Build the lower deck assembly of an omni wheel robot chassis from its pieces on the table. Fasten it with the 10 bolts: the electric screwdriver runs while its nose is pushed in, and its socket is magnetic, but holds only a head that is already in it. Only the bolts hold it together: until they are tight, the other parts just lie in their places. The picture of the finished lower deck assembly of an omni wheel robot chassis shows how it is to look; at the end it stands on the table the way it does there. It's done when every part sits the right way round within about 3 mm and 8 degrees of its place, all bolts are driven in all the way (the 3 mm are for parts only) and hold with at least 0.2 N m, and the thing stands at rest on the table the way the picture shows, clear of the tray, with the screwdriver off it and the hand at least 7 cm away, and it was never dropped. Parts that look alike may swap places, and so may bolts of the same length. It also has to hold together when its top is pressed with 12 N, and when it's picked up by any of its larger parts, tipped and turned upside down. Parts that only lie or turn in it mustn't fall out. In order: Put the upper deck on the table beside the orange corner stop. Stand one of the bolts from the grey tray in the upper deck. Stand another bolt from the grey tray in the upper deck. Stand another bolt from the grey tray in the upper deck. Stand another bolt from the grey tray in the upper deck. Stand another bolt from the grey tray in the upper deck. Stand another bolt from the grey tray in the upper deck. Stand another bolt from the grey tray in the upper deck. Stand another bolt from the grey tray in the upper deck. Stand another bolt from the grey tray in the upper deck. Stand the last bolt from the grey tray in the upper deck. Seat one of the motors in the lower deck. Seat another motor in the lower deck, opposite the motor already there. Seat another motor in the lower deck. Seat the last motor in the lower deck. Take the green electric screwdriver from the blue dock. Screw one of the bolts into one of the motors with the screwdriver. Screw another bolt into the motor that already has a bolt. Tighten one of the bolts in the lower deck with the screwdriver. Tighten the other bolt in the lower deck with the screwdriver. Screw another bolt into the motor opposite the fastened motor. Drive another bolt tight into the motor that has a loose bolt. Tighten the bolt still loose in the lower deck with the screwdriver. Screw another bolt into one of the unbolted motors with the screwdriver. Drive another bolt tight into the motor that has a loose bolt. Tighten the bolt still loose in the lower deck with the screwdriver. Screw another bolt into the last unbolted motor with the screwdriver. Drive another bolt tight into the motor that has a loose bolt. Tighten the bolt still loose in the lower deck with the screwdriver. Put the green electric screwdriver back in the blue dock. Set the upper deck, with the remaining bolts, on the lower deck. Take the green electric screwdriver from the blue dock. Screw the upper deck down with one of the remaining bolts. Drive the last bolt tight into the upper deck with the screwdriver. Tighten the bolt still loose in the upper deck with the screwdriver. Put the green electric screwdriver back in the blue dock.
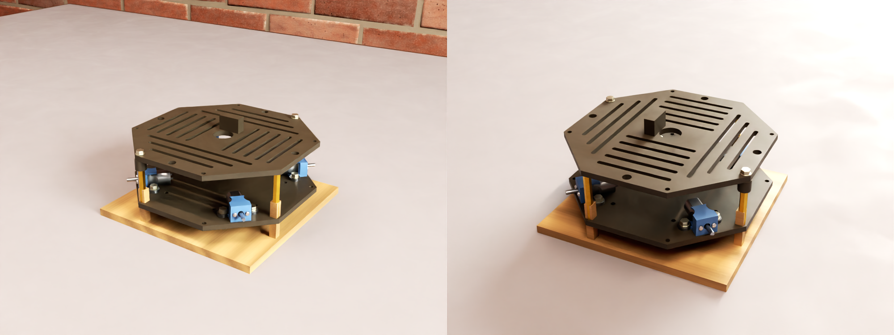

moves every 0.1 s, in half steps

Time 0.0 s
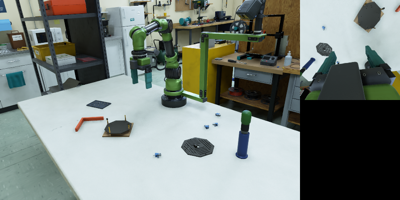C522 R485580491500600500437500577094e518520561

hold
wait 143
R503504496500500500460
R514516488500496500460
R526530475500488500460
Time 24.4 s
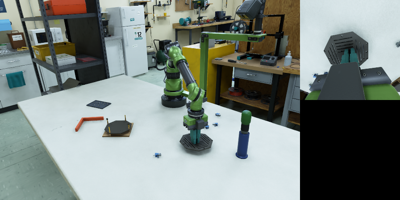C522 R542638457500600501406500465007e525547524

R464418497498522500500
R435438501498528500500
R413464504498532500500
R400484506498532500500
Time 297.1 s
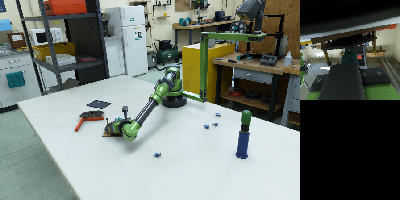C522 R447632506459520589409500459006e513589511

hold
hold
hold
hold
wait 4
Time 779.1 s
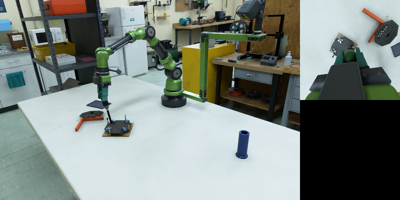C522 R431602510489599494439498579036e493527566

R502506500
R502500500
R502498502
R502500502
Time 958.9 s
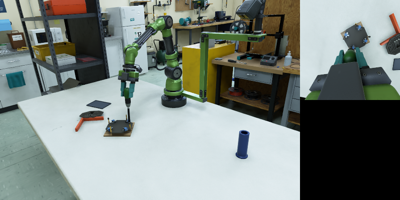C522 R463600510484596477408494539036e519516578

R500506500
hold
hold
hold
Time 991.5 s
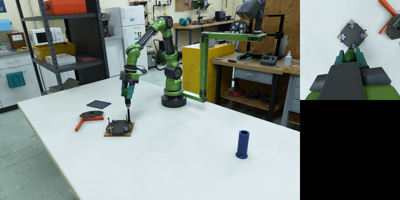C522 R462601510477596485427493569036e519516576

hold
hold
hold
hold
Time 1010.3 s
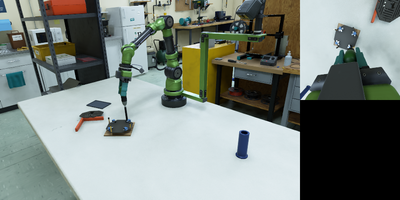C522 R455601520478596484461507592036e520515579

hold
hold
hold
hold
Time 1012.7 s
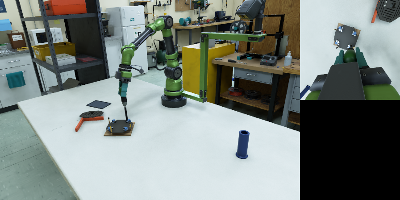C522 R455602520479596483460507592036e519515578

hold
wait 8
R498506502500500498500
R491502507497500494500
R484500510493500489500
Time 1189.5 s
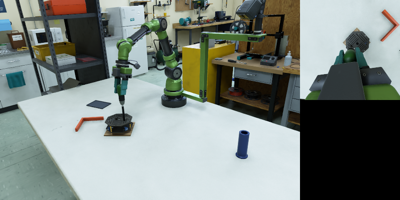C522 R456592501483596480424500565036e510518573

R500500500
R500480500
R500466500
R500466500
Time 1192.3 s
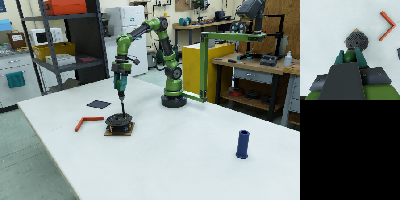C522 R456587501483597480424500565036e511518574

R494496503
R476492515500496500500
R454486528500494500500
R434480537500490500500
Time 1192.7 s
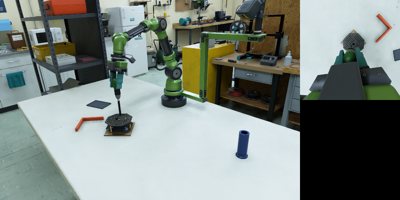C522 R451585504484597480423500563036e510518574

R423478544500488500500
R425482544500490500500
R438492536500492500500
R458508522500494502500
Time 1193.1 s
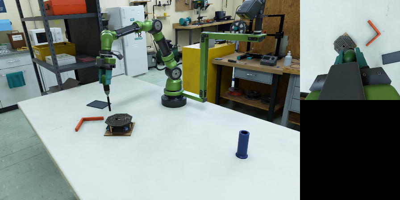C522 R436582513486597479418501557036e503520575

R478518511
R494512503500498500500
R498502502
hold
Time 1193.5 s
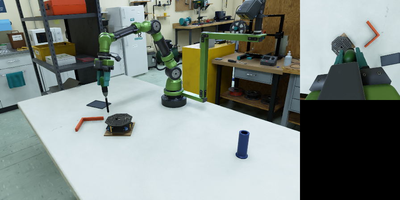C522 R433584515486597478417500555036e501521576

hold
hold
hold
hold
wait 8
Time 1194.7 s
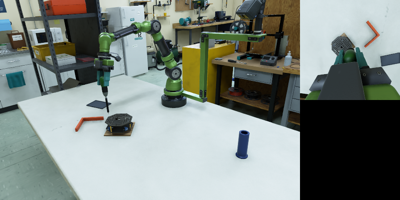C522 R433584515486597478417500556036e501521576

R500502500
R498514500
R498524502
R500520502
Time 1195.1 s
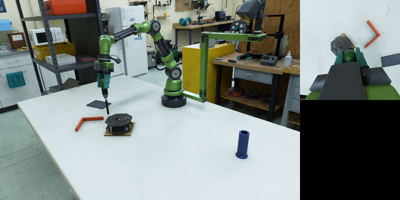C522 R433588515486597478417500556036e501521575

hold
hold
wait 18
R500500500
R500502500
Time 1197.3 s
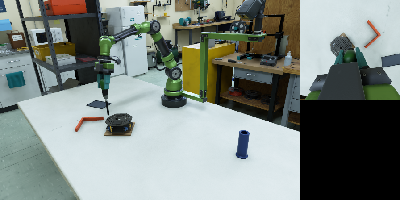C522 R433588515486597478417500556036e501521575

R500504500
R500504500
hold
hold
hold
hold
hold
hold
hold
hold
hold
R500500500
R500496500
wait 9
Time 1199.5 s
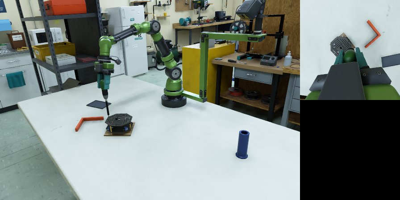C522 R433589515486597478417500556036e501521575

hold
R500502500
R500504500
R500504500
hold
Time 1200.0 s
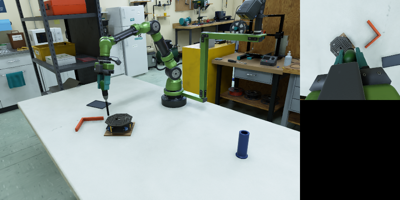C522 R433589515486597478417500556036e500521575

hold
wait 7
R500502500
R500508500
hold
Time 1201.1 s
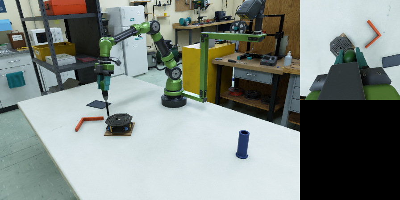C522 R433590515486597478417500556036e500521575

R500502502
hold
hold
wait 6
R500506500
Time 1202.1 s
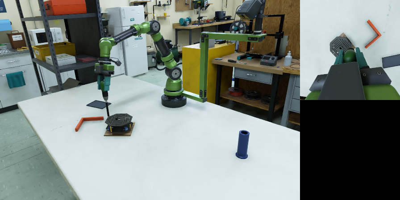C522 R433590515486596478417500556036e500521575

R500510500
R500512500
hold
hold
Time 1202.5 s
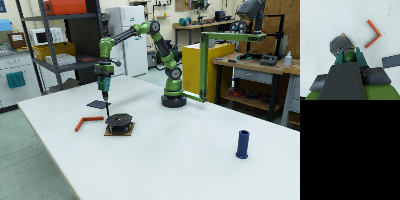C522 R433591515486597478417500556036e500521575

hold
hold
hold
hold
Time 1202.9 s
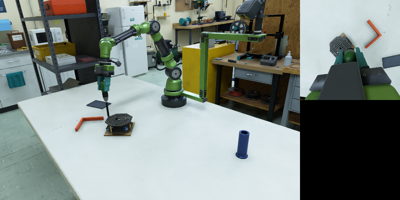C522 R433591515486597478417500556036e500521575

hold
hold
hold
hold
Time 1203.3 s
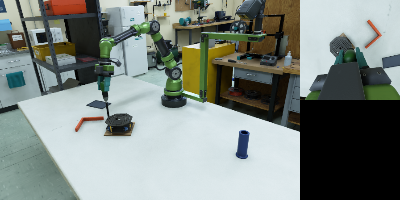C522 R433591515486597478417500556036e500521575

hold
hold
hold
hold
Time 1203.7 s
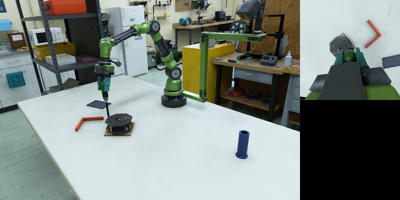C522 R433591515486597478417500556036e500521575

hold
hold
hold
hold
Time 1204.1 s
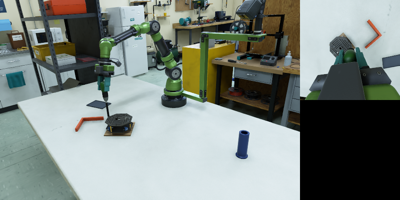C522 R433591515486597478417500556036e500521575

hold
hold
hold
hold
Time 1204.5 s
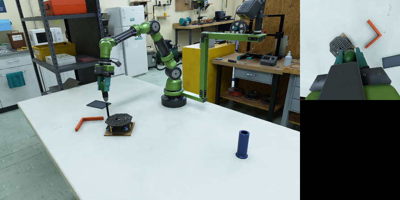C522 R433591515486597478417500556036e500521575

hold
hold
hold
hold
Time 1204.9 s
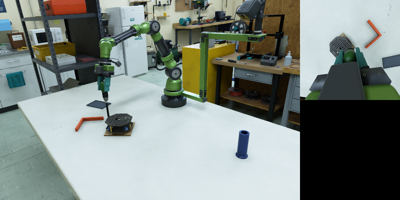C522 R433591515486597478417500556036e500521575

hold
hold
R500504500
R500502500
R500500500
R500500500
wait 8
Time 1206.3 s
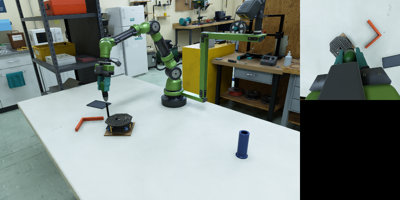C522 R433591515486597478417500556036e500521575

R503502496504500501500
R508504487509500505500
R513504478517500508500
R518506470523500511500
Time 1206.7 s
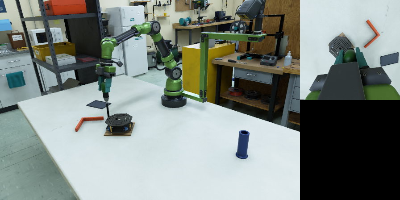C522 R435591511481597487417491555036e501522573

R521508465526500514500
R522510461528500516500
R521512463526500516500
R521516463526498516500
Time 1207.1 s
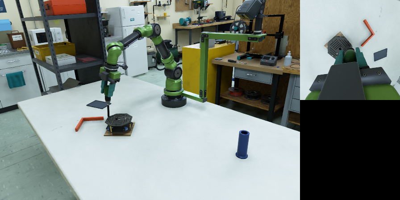C522 R439593503469595508419470551036e501524563

R519514468522498513500
R513506482513500510500
R505496495502500502500
R497484506492500497500
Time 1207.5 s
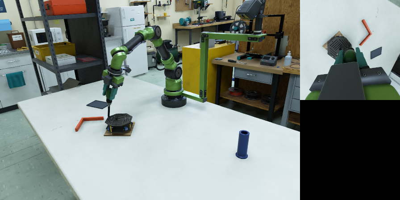C522 R441595500464592516421461548036e501527556

R495480509491500495500
R497488508
hold
hold
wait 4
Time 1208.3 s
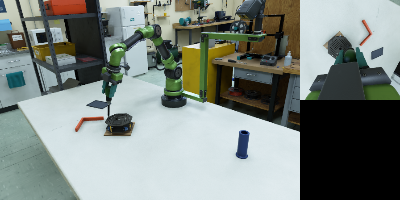C522 R441592501467593512420465549036e501526559

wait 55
R500496500
R504484503494502497500
R513470508488506496500
R534462515477510491500
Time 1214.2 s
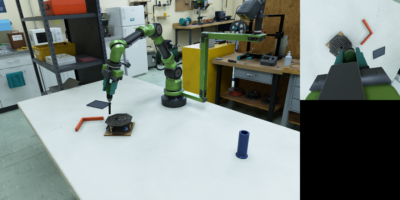C522 R443588502469595507421470554036e503524561

R558462520466514483500
R565470523462518481500
R559482522464518481500
R540500518476512486500
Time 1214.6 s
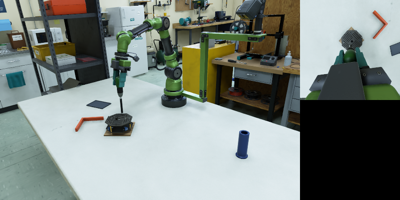C522 R454583506480597486425494566036e514517575

R519516511489504492500
R505516505
hold
R500498500500502500500
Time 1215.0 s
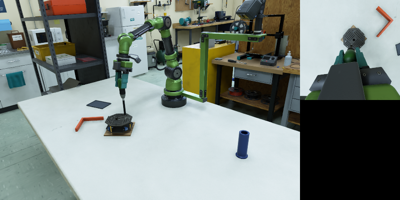C522 R457586508483597481427500568036e516516577

R500498500
R500498500500500500500
hold
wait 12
R500502500
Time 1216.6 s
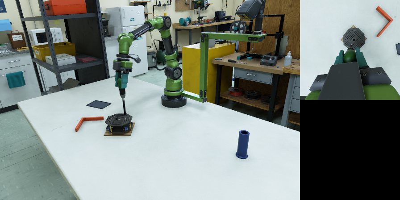C522 R457586508483597481427500568036e516516577

R500516500
R500528502
R500522502
hold
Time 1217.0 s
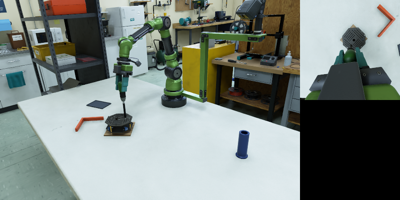C522 R457590508483597481427500568036e516516576

hold
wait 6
R500500500
R500506500
R500514500
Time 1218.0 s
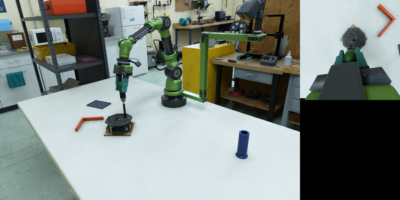C522 R457591508483597481427500568036e516516576

R500514500
R502512500
hold
hold
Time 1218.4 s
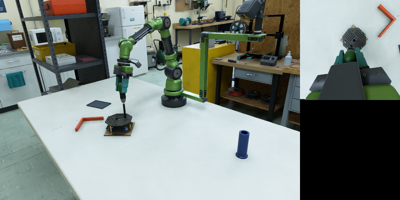C522 R457592508482596481427500568036e516516576

hold
hold
hold
hold
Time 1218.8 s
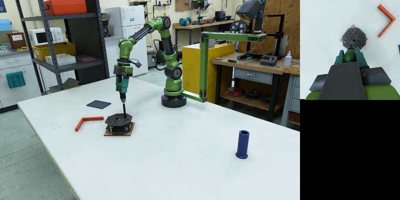C522 R457592508482597481427500568036e516516576

hold
hold
R500500502
R500482502
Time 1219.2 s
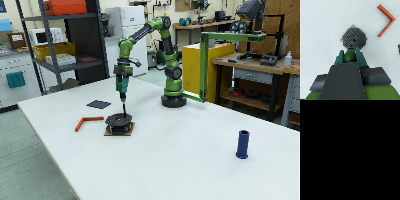C522 R457591508483597481427500568036e516516576

R500468500
R500468498
hold
R500496500
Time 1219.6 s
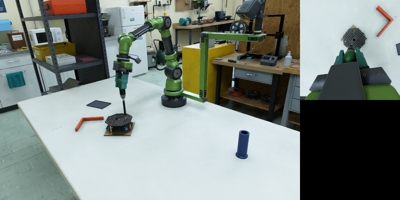C522 R457587508483597481427500568036e516516577

hold
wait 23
R500504500
R498516500
R498524500
